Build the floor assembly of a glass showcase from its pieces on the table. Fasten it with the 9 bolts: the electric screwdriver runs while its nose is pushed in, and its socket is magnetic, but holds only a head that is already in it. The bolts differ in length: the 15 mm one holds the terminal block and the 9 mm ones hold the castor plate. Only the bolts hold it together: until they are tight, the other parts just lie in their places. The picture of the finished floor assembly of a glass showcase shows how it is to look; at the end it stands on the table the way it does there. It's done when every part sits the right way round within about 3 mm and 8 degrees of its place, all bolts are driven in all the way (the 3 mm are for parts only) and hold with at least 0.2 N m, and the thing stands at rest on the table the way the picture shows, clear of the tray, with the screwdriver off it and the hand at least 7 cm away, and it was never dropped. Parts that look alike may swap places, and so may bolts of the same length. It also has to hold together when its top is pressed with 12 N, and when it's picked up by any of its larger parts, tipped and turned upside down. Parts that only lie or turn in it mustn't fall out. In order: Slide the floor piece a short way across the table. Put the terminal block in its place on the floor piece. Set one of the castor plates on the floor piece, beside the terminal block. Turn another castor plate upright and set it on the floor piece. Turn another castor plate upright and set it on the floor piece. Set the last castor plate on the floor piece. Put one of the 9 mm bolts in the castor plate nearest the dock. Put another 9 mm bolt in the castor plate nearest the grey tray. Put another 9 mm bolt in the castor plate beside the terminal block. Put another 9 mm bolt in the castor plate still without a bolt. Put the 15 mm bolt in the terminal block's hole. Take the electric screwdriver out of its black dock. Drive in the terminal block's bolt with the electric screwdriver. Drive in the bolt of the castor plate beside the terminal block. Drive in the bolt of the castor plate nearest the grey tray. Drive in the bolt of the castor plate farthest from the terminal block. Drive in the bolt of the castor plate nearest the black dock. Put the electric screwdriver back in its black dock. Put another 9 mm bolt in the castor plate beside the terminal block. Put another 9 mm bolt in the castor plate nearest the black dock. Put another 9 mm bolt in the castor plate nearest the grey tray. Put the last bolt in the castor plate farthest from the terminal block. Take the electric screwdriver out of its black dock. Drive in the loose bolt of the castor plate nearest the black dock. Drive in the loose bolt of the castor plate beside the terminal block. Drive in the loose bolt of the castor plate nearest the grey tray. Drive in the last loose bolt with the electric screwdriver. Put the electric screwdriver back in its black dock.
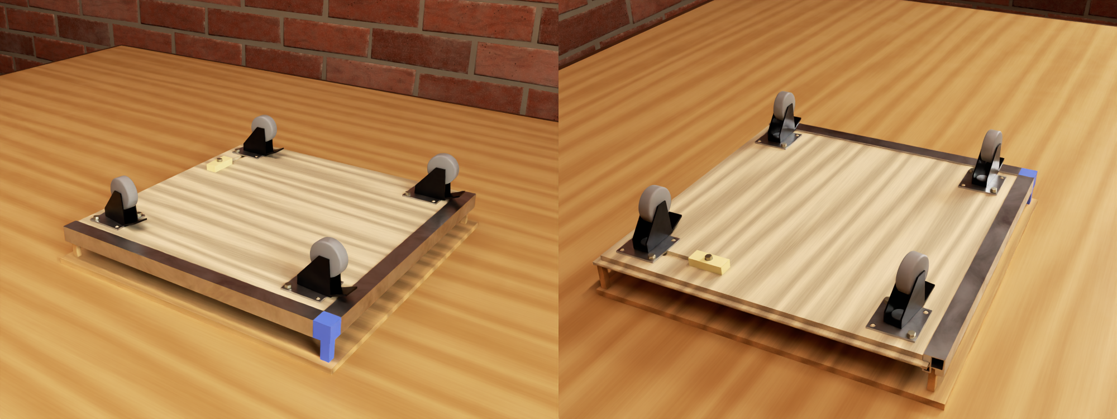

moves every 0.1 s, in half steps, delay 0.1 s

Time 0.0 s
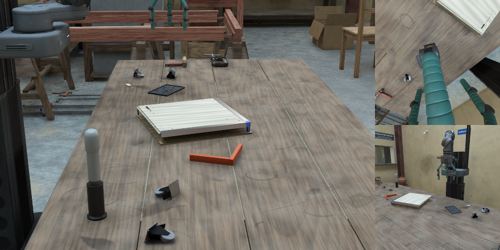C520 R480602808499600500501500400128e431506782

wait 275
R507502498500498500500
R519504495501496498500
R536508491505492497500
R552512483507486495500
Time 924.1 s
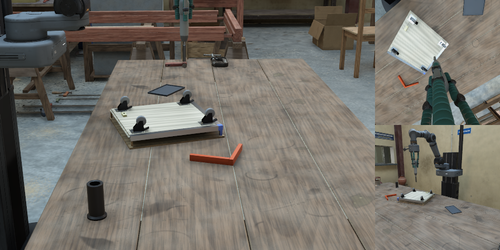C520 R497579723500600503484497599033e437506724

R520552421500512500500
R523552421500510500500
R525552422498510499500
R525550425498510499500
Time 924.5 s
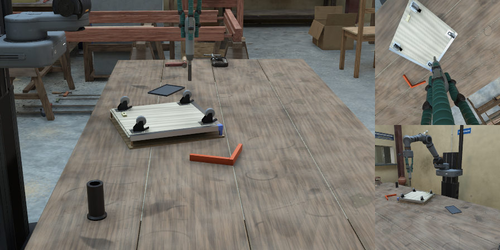C520 R502592705500600503492497600033e444510714

R522550428498510499500
R518552437500508497500
R512554448500508497500
R508550465
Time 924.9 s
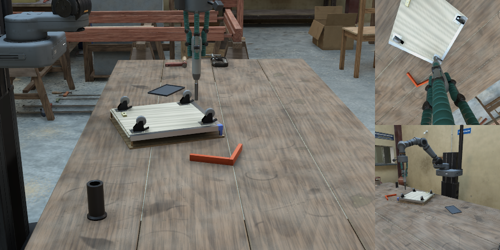C520 R507604689501600503500497600033e451517705

R506546479498502499500
R505540491
R501530498
R500518500
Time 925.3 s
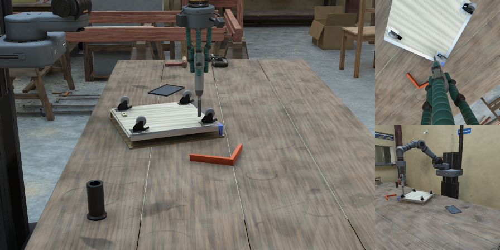C520 R508615684501600503502497600033e454522701

R500506500
R499500502
hold
hold
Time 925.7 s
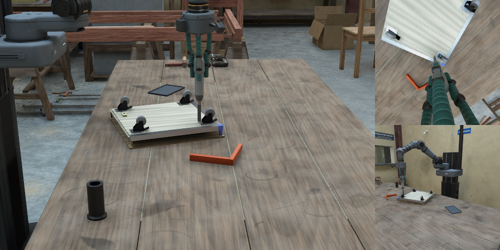C520 R508618684501600503502497600033e455523701

hold
R500498500
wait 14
R500498500
R503498500
R506498502
R506500505
R506502505
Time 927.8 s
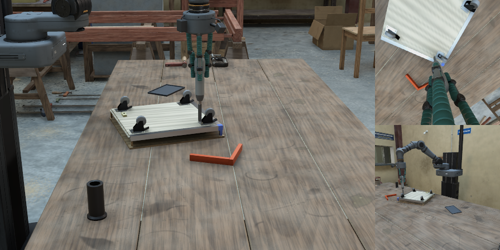C520 R509618684501600503502497600033e456524701

R506500505
hold
R500500500
R500502500
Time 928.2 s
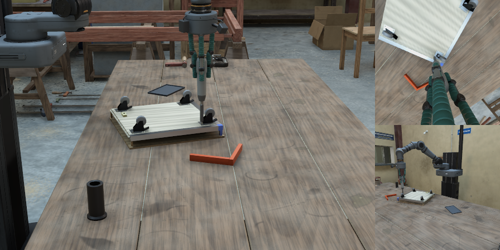C520 R510619685501600502502497600033e456525702

R500504500
R500504500
R499502502
R500502500
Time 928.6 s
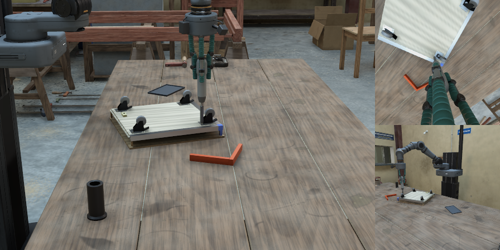C520 R510620685501600503502497600033e457525701

R500502500
R500498500
hold
hold
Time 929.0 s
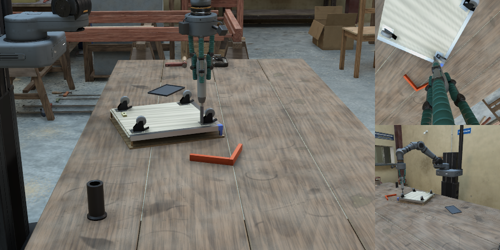C520 R510620685501600503502497600033e457525701

hold
hold
hold
hold
